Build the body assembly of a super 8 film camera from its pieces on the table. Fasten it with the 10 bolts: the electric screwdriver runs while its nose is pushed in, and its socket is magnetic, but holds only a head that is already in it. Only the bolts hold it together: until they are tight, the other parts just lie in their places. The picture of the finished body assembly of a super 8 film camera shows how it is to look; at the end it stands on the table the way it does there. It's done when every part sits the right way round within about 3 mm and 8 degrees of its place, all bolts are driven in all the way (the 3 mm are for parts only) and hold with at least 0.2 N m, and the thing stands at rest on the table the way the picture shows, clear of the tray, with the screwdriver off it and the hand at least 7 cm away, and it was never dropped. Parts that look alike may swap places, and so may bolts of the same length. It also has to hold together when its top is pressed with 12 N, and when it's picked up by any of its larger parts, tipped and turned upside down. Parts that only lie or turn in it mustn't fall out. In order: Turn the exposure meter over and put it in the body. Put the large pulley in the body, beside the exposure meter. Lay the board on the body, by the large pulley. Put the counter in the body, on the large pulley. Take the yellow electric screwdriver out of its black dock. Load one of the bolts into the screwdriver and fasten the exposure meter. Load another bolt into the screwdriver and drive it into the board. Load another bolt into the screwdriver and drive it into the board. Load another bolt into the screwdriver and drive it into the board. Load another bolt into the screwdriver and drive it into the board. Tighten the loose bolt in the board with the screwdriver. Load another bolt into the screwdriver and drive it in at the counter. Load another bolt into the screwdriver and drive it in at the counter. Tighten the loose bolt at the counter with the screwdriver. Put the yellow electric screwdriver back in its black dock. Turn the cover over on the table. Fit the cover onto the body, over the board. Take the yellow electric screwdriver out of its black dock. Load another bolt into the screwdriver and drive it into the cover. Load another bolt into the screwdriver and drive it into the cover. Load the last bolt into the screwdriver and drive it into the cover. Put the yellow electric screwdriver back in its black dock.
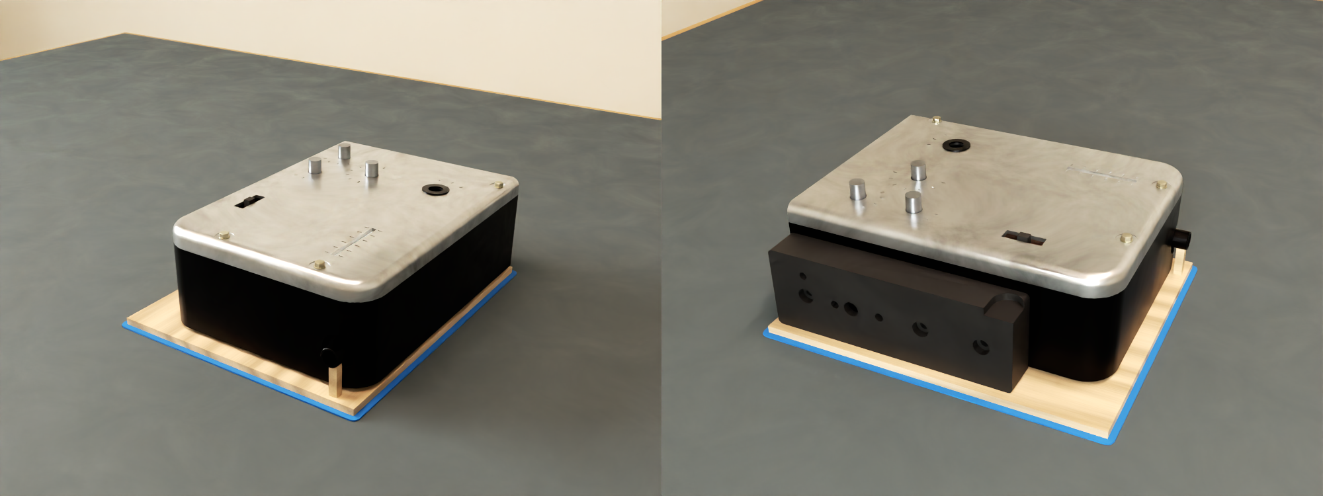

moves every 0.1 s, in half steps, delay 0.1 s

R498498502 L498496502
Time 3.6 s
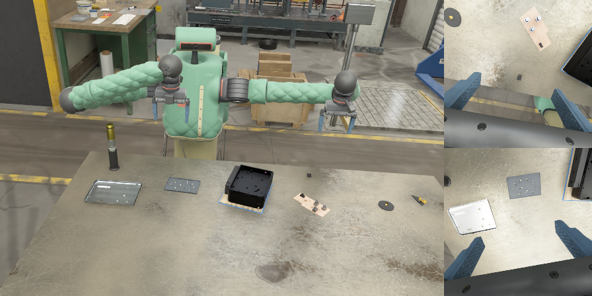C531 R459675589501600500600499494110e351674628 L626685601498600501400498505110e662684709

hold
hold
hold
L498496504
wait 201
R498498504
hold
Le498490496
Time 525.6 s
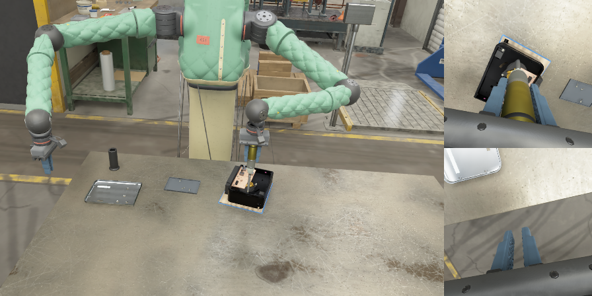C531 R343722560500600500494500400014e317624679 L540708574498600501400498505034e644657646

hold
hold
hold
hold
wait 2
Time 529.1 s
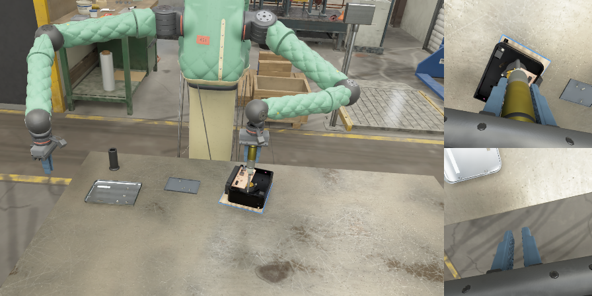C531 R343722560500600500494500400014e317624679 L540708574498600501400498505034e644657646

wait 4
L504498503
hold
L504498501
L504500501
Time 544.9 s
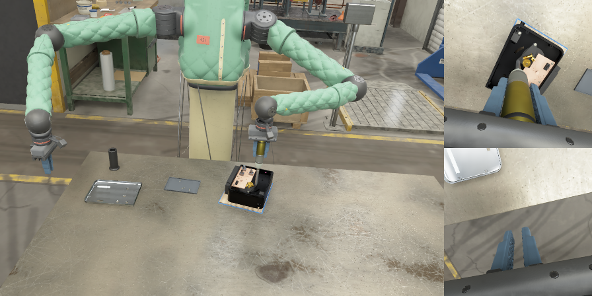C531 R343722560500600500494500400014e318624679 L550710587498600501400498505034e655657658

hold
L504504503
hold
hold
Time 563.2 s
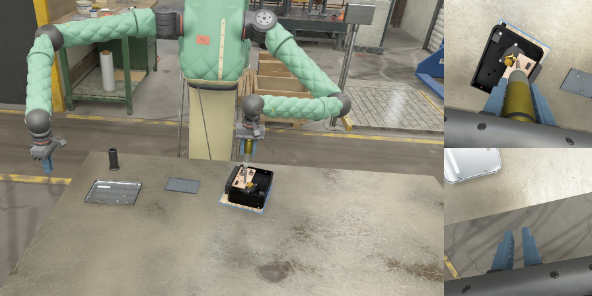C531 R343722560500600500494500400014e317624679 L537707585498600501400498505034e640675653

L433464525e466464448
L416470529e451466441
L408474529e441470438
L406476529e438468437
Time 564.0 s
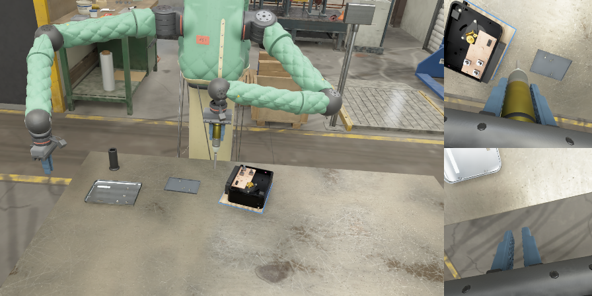C531 R343722560500600500494500400014e317624679 L502697595499600501400499505034e621663631

L403484532
L403486534e408492458
L403488536e409464452
L403488533
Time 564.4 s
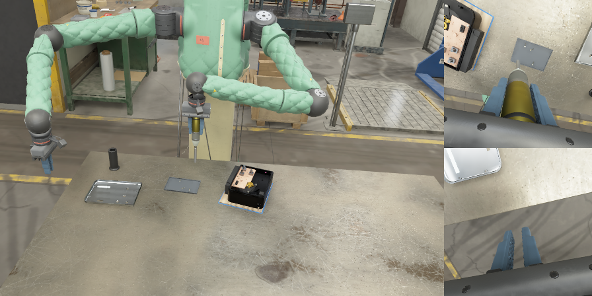C531 R343722560500600500494500400014e317624679 L481694602499600501400499505034e603659621

L399488532e396492466
L402490530
L406490531
L405492533
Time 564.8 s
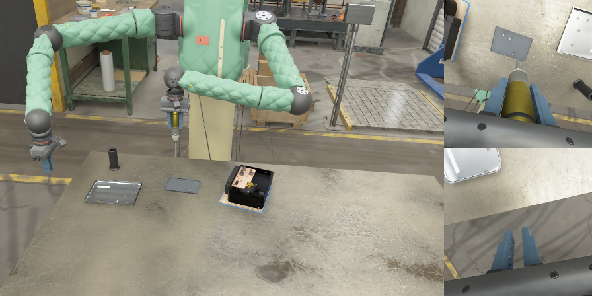C531 R343722560500600500494500400014e317624679 L459693608499600501400499505034e583656614

L405490535
L405492535
L403492532e393498496
L404496531
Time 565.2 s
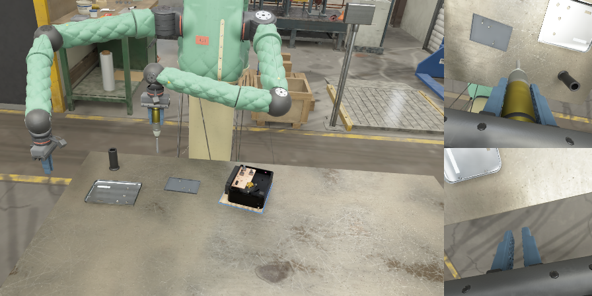C531 R343722560500600500494500400014e317624679 L438692615499600501400499505034e562657612

L408500531
L411506534
L405504533
L403504533e396496517
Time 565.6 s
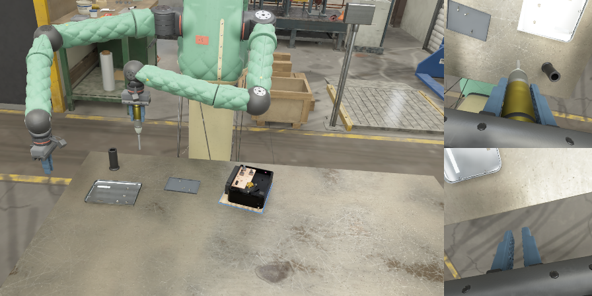C531 R343722560500600500494500400014e317624679 L418693621499600501400499505034e541657612

L401506536
L412504532
L423502526
L444500519
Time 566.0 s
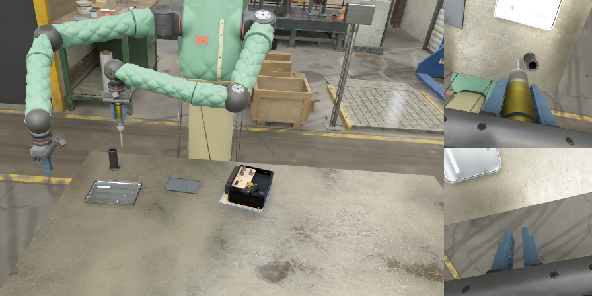C531 R343722560500600500494500400014e318624679 L397696628499600501400499505034e521657616

L463500516
L485498508
L497494504
hold
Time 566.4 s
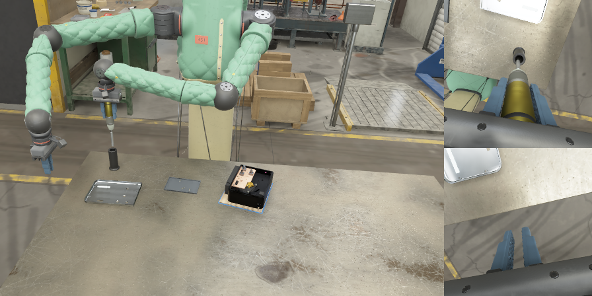C531 R343722560500600500494500400014e318624679 L387697630499600501400499505034e512657619

hold
hold
hold
hold
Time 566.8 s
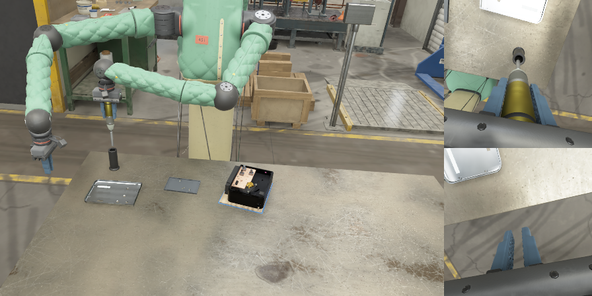C531 R343722560500600500494500400014e318624679 L387696630498600501400498505034e512657619

hold
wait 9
L502496502
L502500502
L502510502
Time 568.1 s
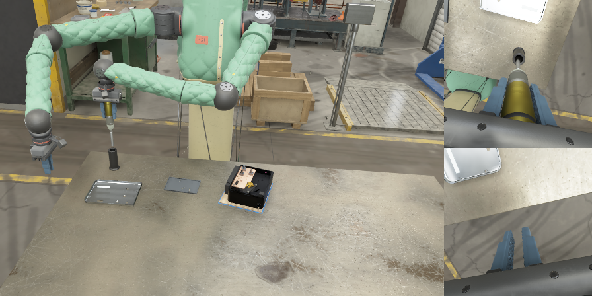C531 R343722560500600500494500400014e318624679 L387697630498600501400498505034e512657619

L500520500e489506506
L498534500
L500546502
L503556505
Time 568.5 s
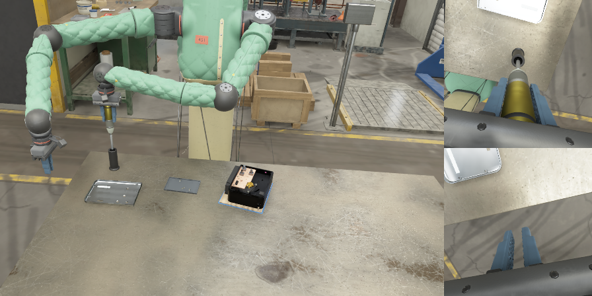C531 R343722560500600500494500400014e318624679 L387702630498600501400498505034e512658620

L506562503
L506560501e494526511
L504554501
L504544501
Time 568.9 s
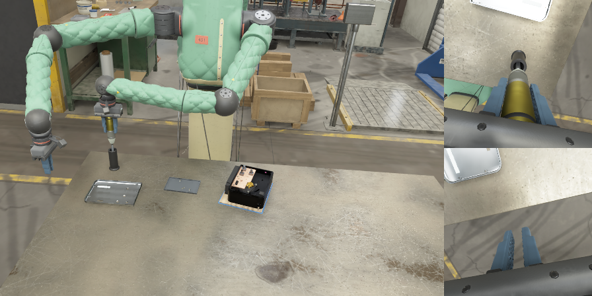C531 R343722560500600500494500400014e318624679 L387715630499600501400498505034e513665622

L504530501
L502518500
L502512500
L502506502
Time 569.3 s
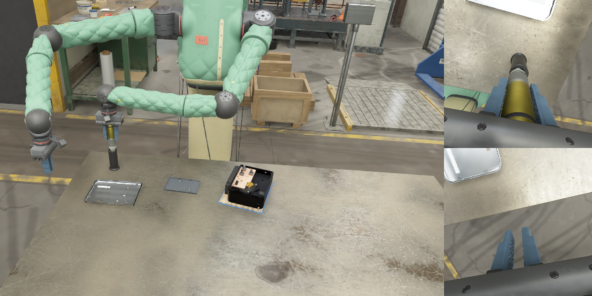C531 R343722560500600500494500400014e317624679 L387724630498600501400498505034e514669623

L502502500
hold
hold
hold
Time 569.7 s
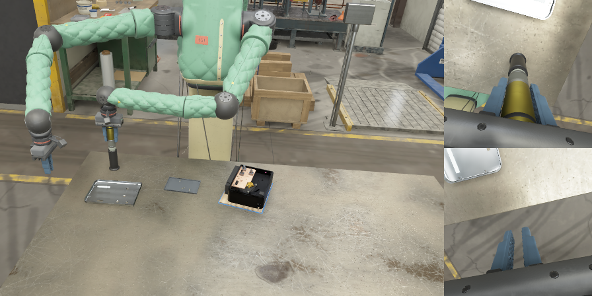C531 R343722560500600500494500400014e318624679 L387725630498600501400498505034e513670624

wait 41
L504500501498500500526
hold
L504498501
hold
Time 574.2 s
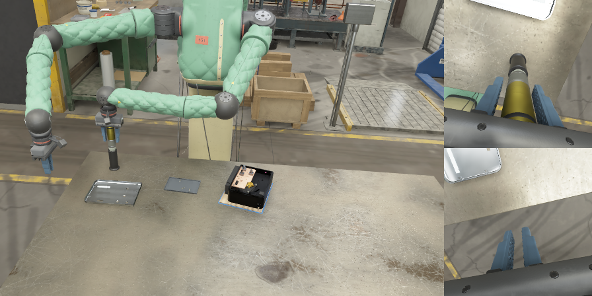C531 R343722560500600500494500400014e318624679 L387725630498600501400498505057e514670624

hold
L502486502
L500472502
L502448500
L504428499500500500503e488464490
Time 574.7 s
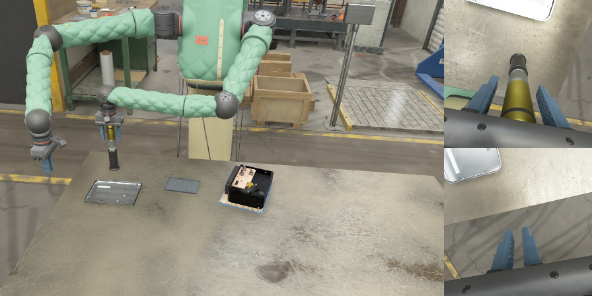C531 R343722560500600500494500400014e318624679 L387723629498600501400498505060e513668624

L504406499
L502396500498504500487
L504404488500514500500
L510414467500524500478
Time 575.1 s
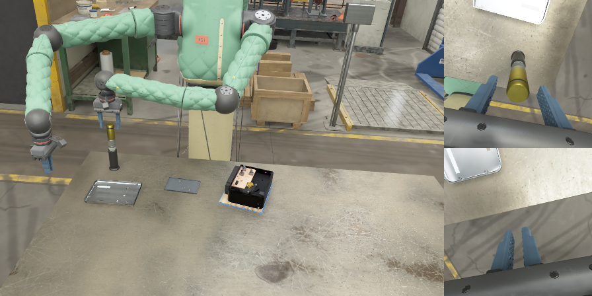C531 R343722560500600500494500400014e318624679 L387706629498600500400498506063e513660620

L518440442500538500500
L523460421500552500493e511452482
L528486405500562500500
L527504401500566500493
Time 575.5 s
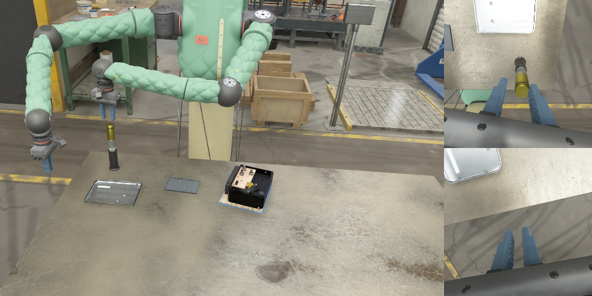C531 R343722560500600500494500400014e318624679 L390693617498600501405498533034e516650616

L523526409500564500500
L518540414498562500500
L517556424498558500500e491504503
L520568430498554500497
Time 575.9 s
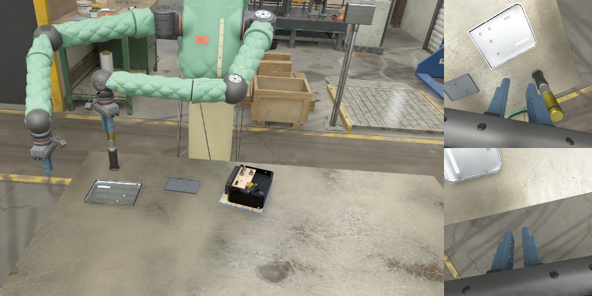C531 R343722560500600500494500400014e317624679 L394698596499600502431498572027e520646614

L519576432500548502500
L517584436500546502500
L514584440498542500500e468528519
L516588442498540500500
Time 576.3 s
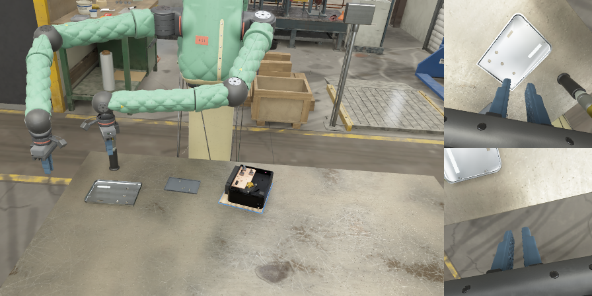C531 R343722560500600500494500400014e317624679 L397714581499600502461497592024e521650614

L515586446500538502500
L516586450500536502500
L514578456498532500500e449528528
L511566459498528500500
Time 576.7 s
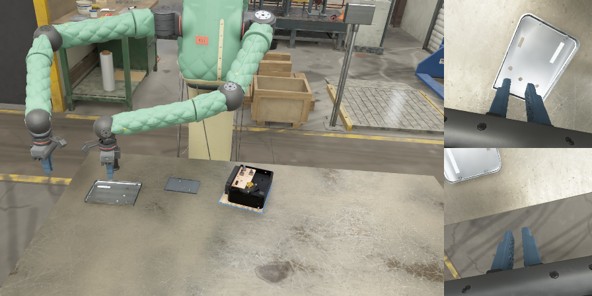C531 R343722560500600500494500400014e317624679 L400733569500600503489497599024e517657618

L505546470498520502500
L505532483498514502500
L503512494
hold
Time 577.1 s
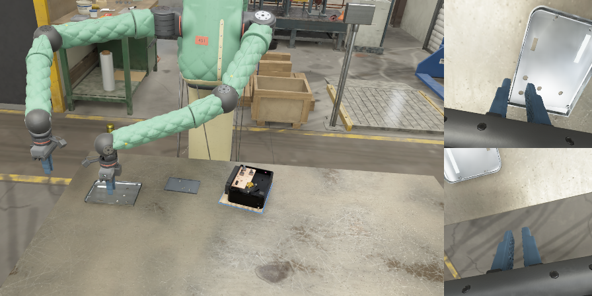C531 R343722560500600500494500400014e317624679 L401745561500600502506498600024e512660621

hold
hold
hold
hold
hold
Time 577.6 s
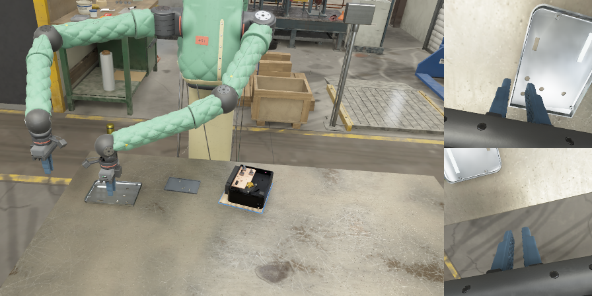C531 R343722560500600500494500400014e317624679 L401746561500600502506498600024e512660621

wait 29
L502496502500500500496
L502502502
L502510500500500500491
L504522501
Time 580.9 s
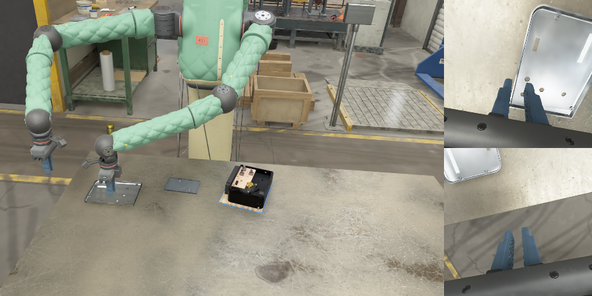C531 R343722560500600500494500400014e317624679 L401747561500600502506498600015e511661621

L504532501
L504538503
L504538503
L504534503e446514532
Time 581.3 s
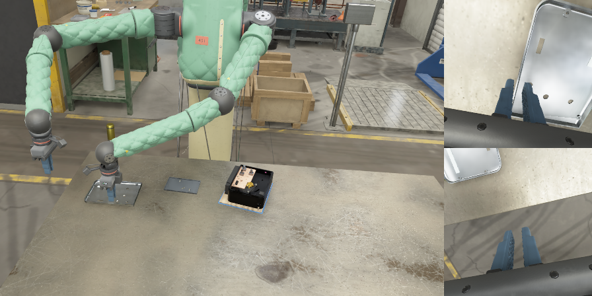C531 R343722560500600500494500400014e317624679 L401754560500600502506498600015e509664623

L504528503
L504516503
L504512503
L502504502
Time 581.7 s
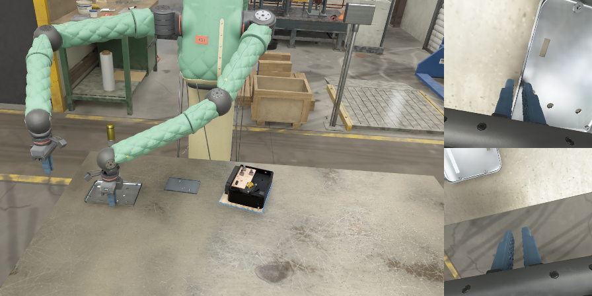C531 R343722560500600500494500400014e317624679 L402760560500600502506498600015e506666626

L502500502
hold
hold
L504496503500500500485
L504496503
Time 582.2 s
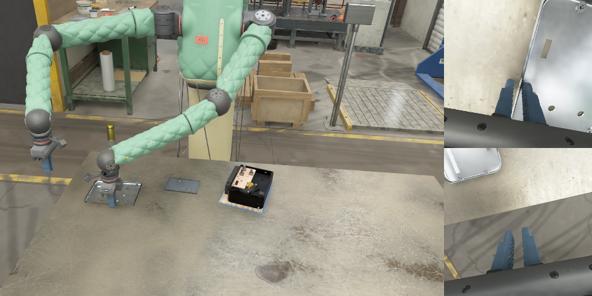C531 R343722560500600500494500400014e317624679 L401761560500600502506498600015e505667626

hold
hold
hold
hold
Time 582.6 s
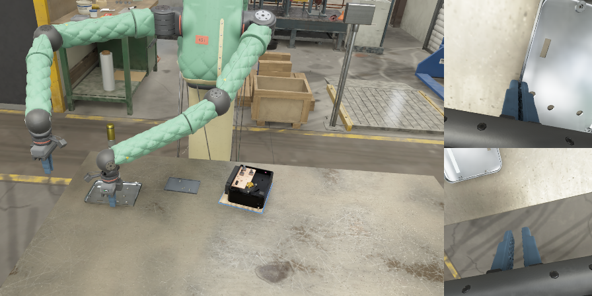C531 R343722560500600500494500400014e317624679 L402761560500600502506498600003e505667627

hold
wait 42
L502492502496500501500
L500486502490500500500
L498476502483502503500
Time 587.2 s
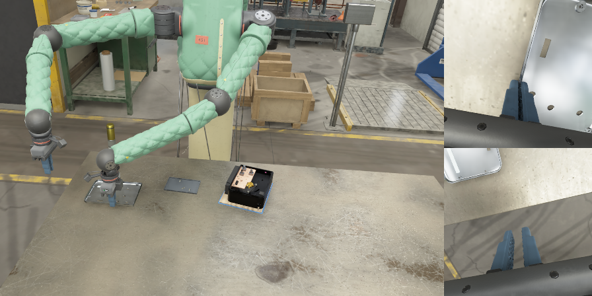C531 R343722560500600500494500400014e317624679 L401761560501600501506499600003e505667626

L496462501473504504500
L494450501463508504500
L489442502457512505500e520468479
L486438500455516505500
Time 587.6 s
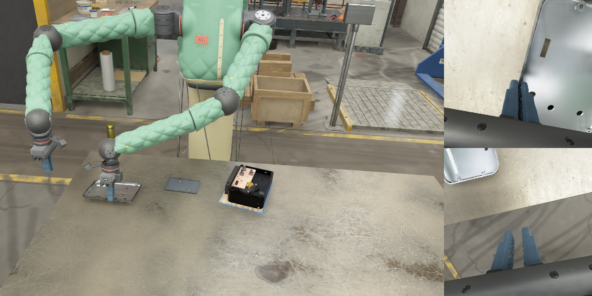C531 R343722560500600500494500400014e317624679 L400753560498598480510520597003e513663621

L482438497454518509500
L482442499456520509500
L484442499456522511500e510472488
L488446502455522513500
